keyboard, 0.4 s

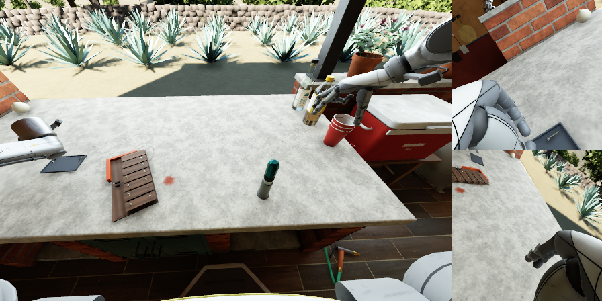R 357 273 420, 0 100 0, -79 0 61, 104, tips 9 -10 133, 26 112 135, 7 112 136, -11 43 71. L -786 497 436, -18 98 12, 98 17 4, 1, tips 18 -38 123, 19 -63 124, 7 -47 80, -11 -44 71. Base. Camera 555, 0 72 69, 100 0 0

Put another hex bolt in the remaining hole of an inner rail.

R> x1 L> a23 f24 w1 i2 q9 l2 x1
